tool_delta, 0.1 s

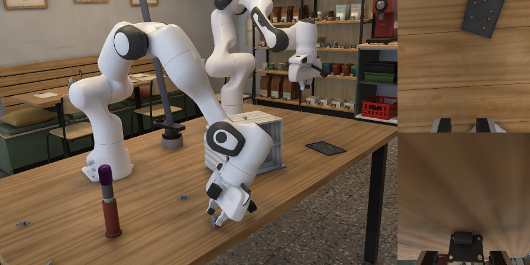R 15 554 975, -53 83 -18, 32 0 -95, 50. L 458 336 1687, 0 100 0, -76 0 -65, 24. Camera 1343, -2 30 96, 100 6 0

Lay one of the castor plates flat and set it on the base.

R500500500500500500460 L500500500
